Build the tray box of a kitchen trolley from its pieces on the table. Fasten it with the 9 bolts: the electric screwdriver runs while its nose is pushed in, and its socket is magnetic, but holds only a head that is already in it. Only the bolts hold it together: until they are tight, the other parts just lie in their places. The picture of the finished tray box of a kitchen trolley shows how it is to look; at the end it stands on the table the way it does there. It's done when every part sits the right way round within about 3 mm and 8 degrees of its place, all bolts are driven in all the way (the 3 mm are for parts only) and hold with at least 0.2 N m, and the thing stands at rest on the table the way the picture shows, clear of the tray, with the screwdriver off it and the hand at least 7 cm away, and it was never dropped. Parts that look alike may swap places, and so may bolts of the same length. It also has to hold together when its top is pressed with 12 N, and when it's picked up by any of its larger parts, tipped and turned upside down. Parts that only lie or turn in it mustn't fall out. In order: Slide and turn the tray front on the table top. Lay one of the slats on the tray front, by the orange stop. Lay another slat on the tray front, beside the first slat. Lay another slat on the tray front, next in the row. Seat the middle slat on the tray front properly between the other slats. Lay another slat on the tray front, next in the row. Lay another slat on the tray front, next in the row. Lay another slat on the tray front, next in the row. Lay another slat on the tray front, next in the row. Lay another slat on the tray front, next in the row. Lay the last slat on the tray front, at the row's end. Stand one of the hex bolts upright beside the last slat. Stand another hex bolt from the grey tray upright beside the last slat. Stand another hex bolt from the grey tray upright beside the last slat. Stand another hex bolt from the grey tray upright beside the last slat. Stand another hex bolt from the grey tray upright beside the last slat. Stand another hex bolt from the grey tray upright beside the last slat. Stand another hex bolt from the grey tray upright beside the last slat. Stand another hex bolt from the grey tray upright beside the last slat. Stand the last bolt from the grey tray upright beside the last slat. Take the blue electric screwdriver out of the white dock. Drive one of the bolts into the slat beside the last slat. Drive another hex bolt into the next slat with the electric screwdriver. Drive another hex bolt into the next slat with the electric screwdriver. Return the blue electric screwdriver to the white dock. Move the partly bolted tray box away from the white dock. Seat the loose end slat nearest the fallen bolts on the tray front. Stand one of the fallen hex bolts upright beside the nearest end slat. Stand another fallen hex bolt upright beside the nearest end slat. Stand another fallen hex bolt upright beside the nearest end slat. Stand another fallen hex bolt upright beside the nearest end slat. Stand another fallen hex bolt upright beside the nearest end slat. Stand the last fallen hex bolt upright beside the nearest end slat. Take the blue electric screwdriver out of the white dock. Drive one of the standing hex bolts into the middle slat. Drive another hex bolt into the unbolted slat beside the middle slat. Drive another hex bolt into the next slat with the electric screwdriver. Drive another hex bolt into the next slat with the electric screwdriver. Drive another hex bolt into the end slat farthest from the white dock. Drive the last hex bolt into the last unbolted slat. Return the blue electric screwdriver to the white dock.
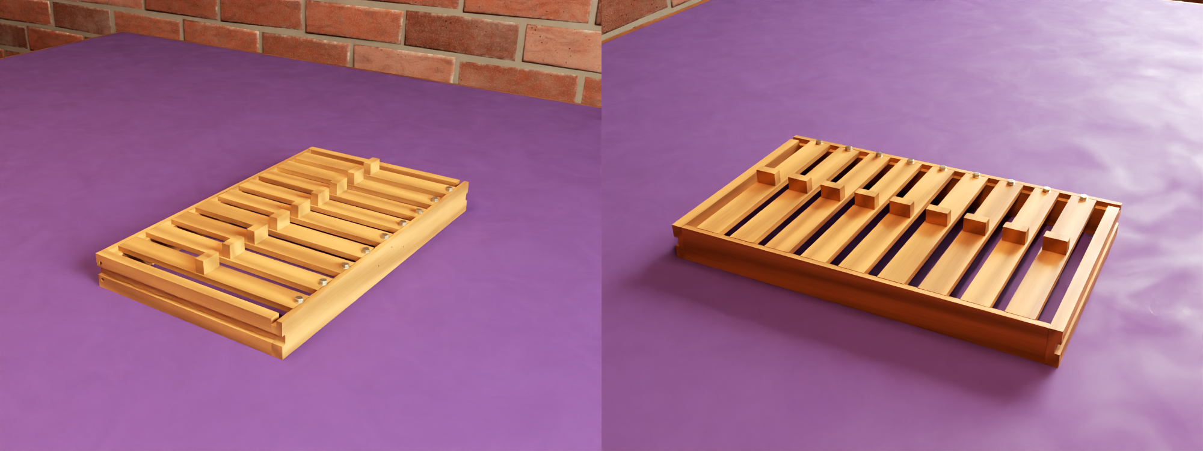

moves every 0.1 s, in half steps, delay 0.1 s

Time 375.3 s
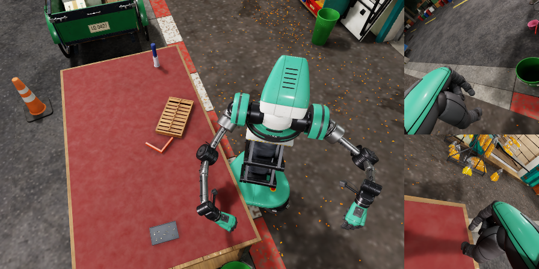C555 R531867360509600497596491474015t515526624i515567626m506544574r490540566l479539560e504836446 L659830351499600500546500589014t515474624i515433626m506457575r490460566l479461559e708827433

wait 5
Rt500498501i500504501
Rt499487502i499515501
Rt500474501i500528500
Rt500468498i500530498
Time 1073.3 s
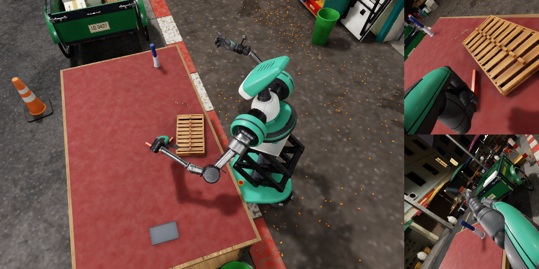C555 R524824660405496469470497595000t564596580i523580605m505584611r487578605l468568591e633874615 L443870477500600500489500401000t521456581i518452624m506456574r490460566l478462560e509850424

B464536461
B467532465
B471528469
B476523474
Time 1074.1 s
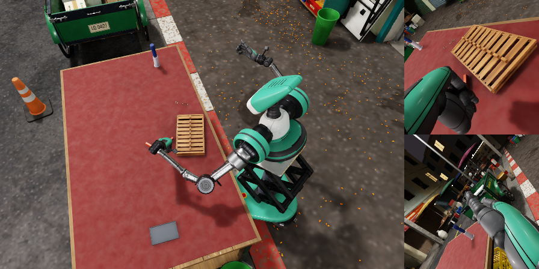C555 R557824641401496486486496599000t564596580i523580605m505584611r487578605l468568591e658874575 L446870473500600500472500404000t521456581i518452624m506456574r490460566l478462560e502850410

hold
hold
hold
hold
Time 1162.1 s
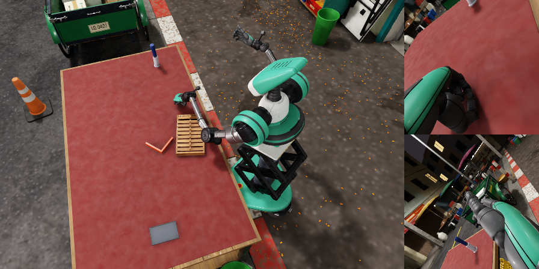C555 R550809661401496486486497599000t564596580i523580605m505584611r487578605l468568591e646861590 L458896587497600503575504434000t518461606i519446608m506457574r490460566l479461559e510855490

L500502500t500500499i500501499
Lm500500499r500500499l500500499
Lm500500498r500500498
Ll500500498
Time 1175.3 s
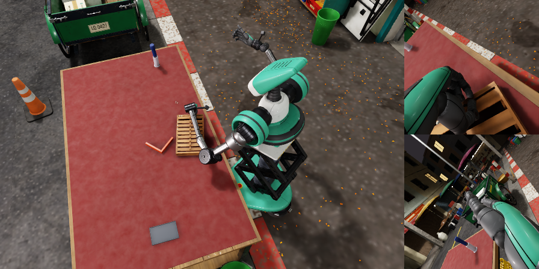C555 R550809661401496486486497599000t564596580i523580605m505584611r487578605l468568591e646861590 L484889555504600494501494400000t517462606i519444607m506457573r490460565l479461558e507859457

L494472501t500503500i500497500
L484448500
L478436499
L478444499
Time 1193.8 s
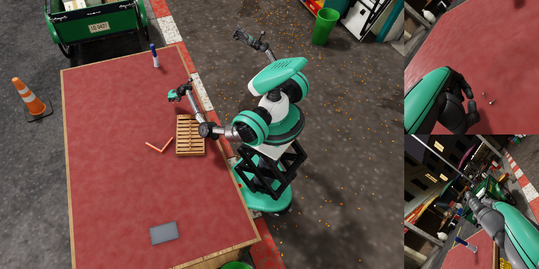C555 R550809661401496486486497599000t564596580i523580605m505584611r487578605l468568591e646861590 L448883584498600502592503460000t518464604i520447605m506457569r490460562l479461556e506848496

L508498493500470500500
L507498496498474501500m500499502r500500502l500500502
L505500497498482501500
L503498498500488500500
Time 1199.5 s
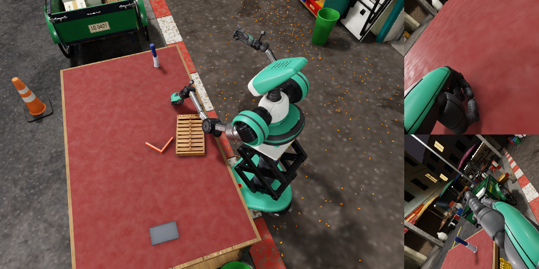C555 R550809661401496486486497599000t564596580i523580605m505584611r487578605l468568591e646861590 L450896589497600501595503469000t517463606i519444608m506457574r490460566l479461560e511848502

hold
Lt500497500
Lt500500499
Li500501499m500500499r500500499l500500499
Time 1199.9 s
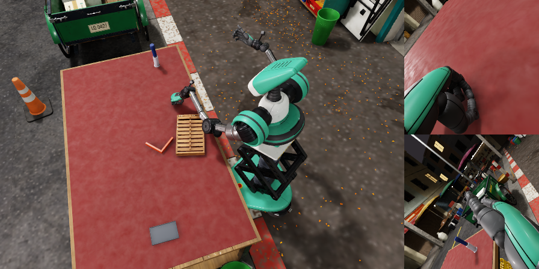C555 R550809661401496486486497599000t564596580i523580605m505584611r487578605l468568591e646861590 L451896589497600501595503469000t517461607i519448608m507457574r490460566l479461560e511848502

Lm500500498r500500498l500500498
Lt500499500
L499502498i500501500r500500498
Lm500500499l501500499
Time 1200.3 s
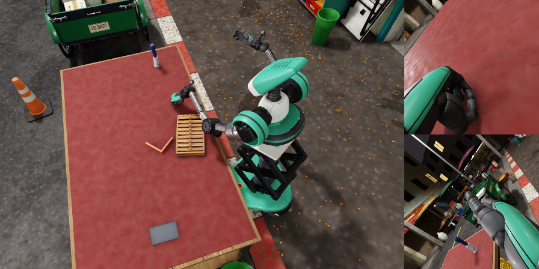C555 R550809661401496486486497599000t564596580i523580605m505584611r487578605l468568591e646861590 L451897589497600501595503469000t517461606i519448607m507456572r490460564l478461558e511848502

hold
hold
hold
hold
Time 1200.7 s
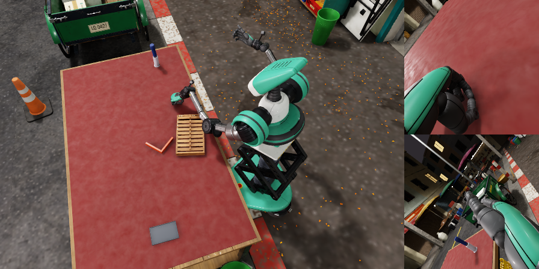C555 R550809661401496486486497599000t564596580i523580605m505584611r487578605l468568591e646861590 L451897589497600501595503469000t517461606i519448608m507456571r490460563l479461557e511848502

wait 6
Le531516514
hold
L503502501
L500500500
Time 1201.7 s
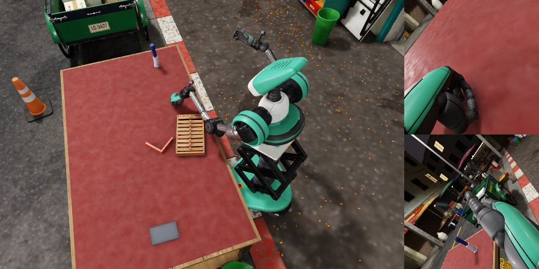C555 R550809661401496486486497599000t564596580i523580605m505584611r487578605l468568591e646861590 L450897589497600501595503469000t517461606i519448608m507456571r490460563l479461557e515850504

L500496500
L500494500
L501488502
L502482499
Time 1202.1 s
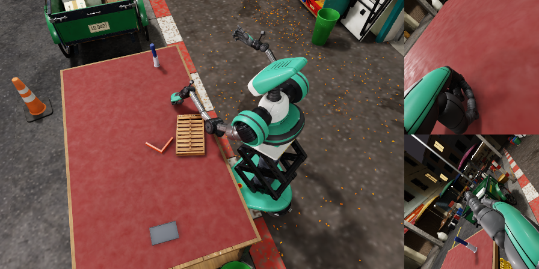C555 R550809661401496486486497599000t564596580i523580605m505584611r487578605l468568591e646861590 L450896589498600501595503469000t517461606i519448608m507456571r490460563l479461557e515850504

L502472499
L500464500
L500448500
L500434500
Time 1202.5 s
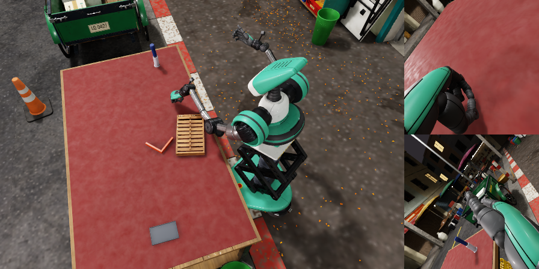C555 R550809661401496486486497599000t564596580i523580605m505584611r487578605l468568591e646861590 L451889589497600501595503469000t517461606i519448608m507456571r490460563l479461557e515849504

L500428500
L500430500
L499448498
L500466500
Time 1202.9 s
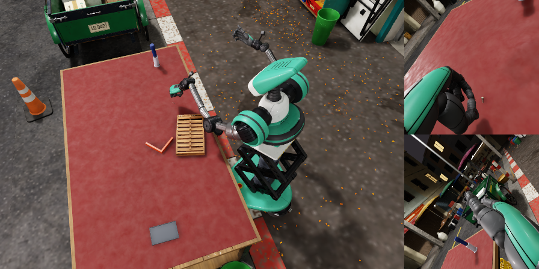C555 R550809661401496486486497599000t564596580i523580605m505584611r487578605l468568591e646861590 L451875589497600501595503469000t517461606i519448608m507456571r490460563l479461557e513846505

L500484500
hold
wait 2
Li500502499
hold
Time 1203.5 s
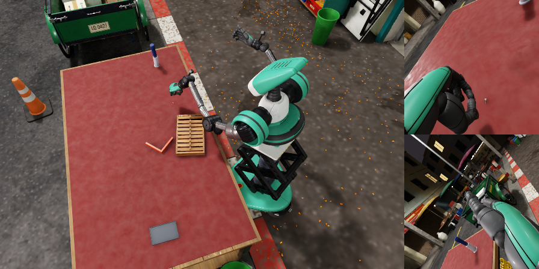C555 R550809661401496486486497599000t564596580i523580605m505584611r487578605l468568591e646861590 L451872589497600501595503469000t517461606i519448608m507456571r490460563l479461557e512845506

hold
hold
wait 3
L504500495500504500500e493504488
L510500490500508500500
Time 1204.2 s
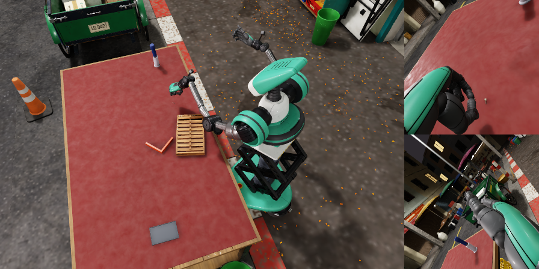C555 R550809661401496486486497599000t564596580i523580605m505584611r487578605l468568591e646861590 L451872589497600501595503468000t517461606i519448608m507456571r490460563l479461557e512845506

L516502484502516499500e483518463
L522502478501522497500e476520451
L530504471500528496500e477522444
L534506467500534496500
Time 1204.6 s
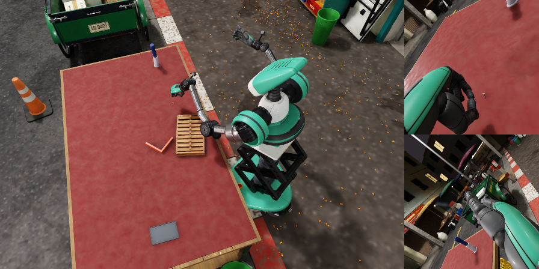C555 R550809661401496486486497599000t564596580i523580605m505584611r487578605l468568591e646861590 L455872585498600501590502456000t517461606i519448608m507456571r490460563l479461557e509848498

L536504466498536497500
L534504467498536497500
L535504468500536496500
L534506467500534496500
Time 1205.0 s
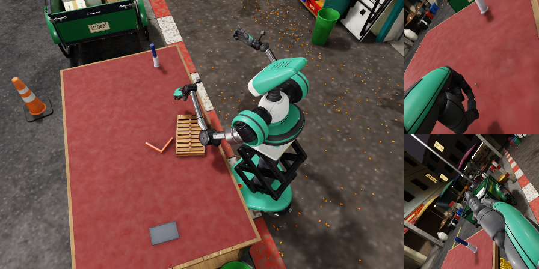C555 R550809661401496486486497599000t564596580i523580605m505584611r487578605l468568591e646861591 L462874578500600501575500434000t517461606i519448608m507456571r490460563l479461557e507854487

L534506467500534496500
L534504467498536497500
L534504467498536497500
L536506466498534497500
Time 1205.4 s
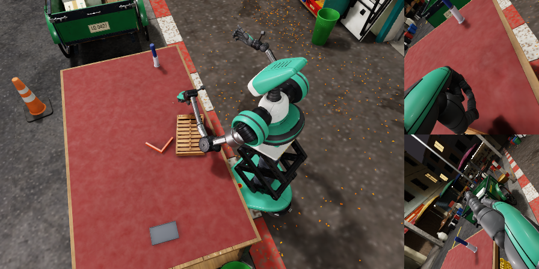C555 R550809661401496486486497599000t564596580i523580605m505584611r487578605l468568591e646861591 L470875570502600500556498417000t517461606i519448608m507456571r490460563l479461557e507858477

L536506466498534497500
L534504467498534497500
L534504467498534497500
L534506467498534497500
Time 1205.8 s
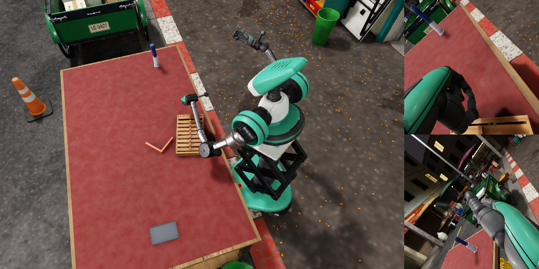C555 R550809661401496486486497599000t564596580i523580605m505584611r487578605l468568591e646861591 L478876563503600498533497406000t517461606i519448608m507456571r490460563l479461557e507859468

L535506468498536497500
L531508470496534498500
L525514476497526499500
L518520483499518498500
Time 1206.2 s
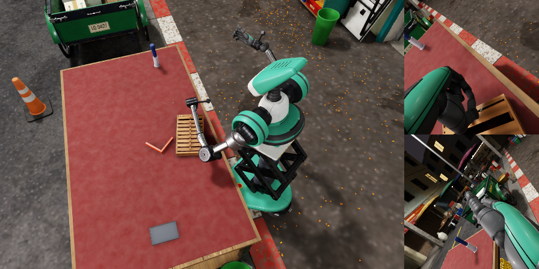C555 R550809661401496486486497599000t564596580i523580605m505584611r487578605l468568591e646861591 L485878556504600495508495400000t517461606i519448608m507456571r490460563l479461557e507859461

L510522490499510498500
L504524495
L502518499
L500512500
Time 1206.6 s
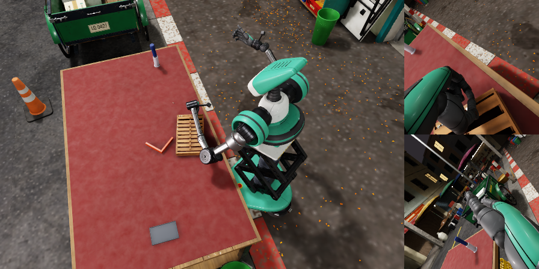C555 R550809661401496486486497599000t564596580i523580605m505584611r487578605l468568591e646861591 L487883554504600494502494400000t517461606i519448608m507456571r490460563l479461557e508860458

hold
hold
hold
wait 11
L500504500
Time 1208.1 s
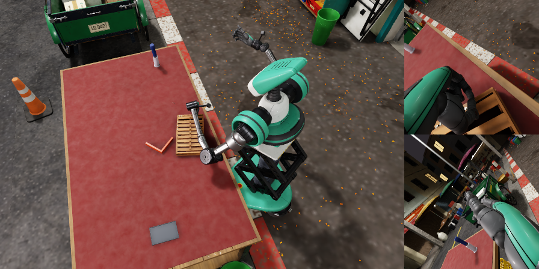C555 R550809661401496486486497599000t564596580i523580605m505584611r487578605l468568591e646861591 L487884554504600494502494400000t517461606i519448608m507456571r490460563l479461557e508861458

L500508500
L502512499500502500500
L502514499
L500512500
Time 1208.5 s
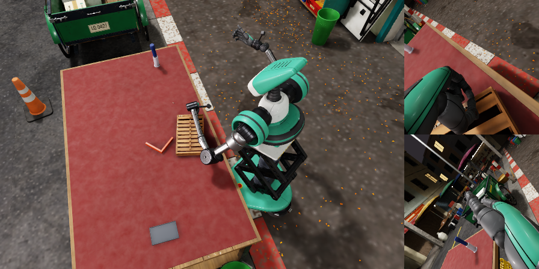C555 R550809661401496486486497599000t564596580i523580605m505584611r487578605l468568591e646861591 L487886554504600494501494400000t517461606i519448608m507456571r490460563l479461557e509861458

L501508502
hold
L500500500
hold
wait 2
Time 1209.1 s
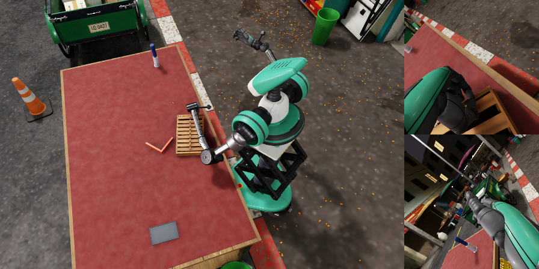C555 R550809661401496486486497599000t564596580i523580605m505584611r487578605l468568591e646861591 L487887555504600494501494400000t517461606i519448608m507456571r490460563l479461557e509861458

L500500500
L500502500
L500504500
L502504499
hold
L500502500
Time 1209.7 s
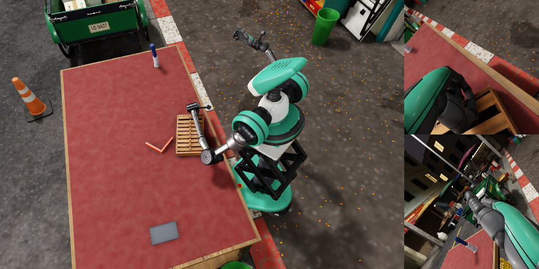C555 R550809661401496486486497599000t564596580i523580605m505584611r487578605l468568591e646861591 L487888555504600494501494400000t517461606i519448608m507456571r490460563l479461557e509862457

hold
L500502500
hold
L501502497
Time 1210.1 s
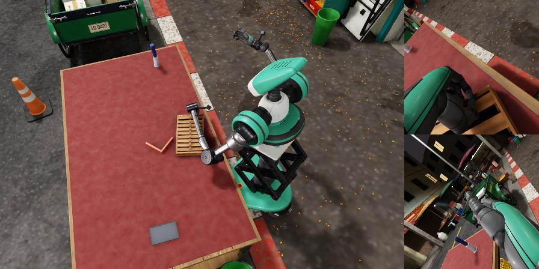C555 R550809661401496486486497599000t564596580i523580605m505584611r487578605l468568591e646861591 L487889555504600494501494400000t517461606i519448608m507456571r490460563l479461557e510862457

hold
L500502500
hold
L500500500
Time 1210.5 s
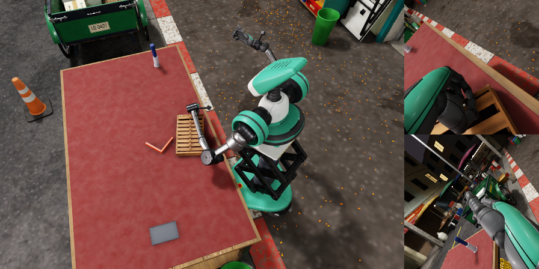C555 R550809661401496486486497599000t564596580i523580605m505584611r487578605l468568591e646861591 L487889555504600494501494400000t517461606i519448608m507456571r490460563l479461557e510862457

hold
hold
hold
hold
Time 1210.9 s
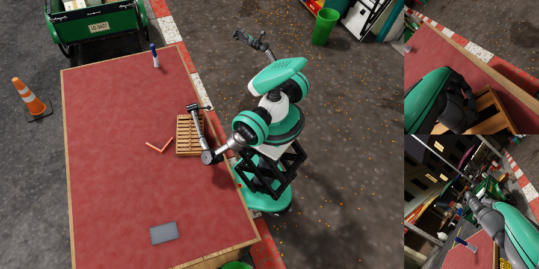C555 R550809661401496486486497599000t564596580i523580605m505584611r487578605l468568591e646861591 L487889555504600494501494400000t517461606i519448608m507456571r490460563l479461557e510862457

hold
hold
Lt501500500i500501500
Lt500499500i500499500
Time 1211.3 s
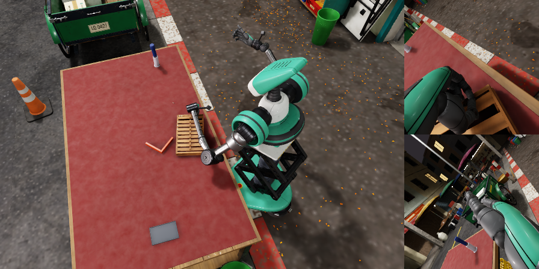C555 R550809661401496486486497599000t564596580i523580605m505584611r487578605l468568591e646861591 L487889555504600494501494400000t517461606i519448608m507456571r490460563l479461557e510862457

Lt500501500
Lt500502500i500498500
Lt500503500i500497500
hold
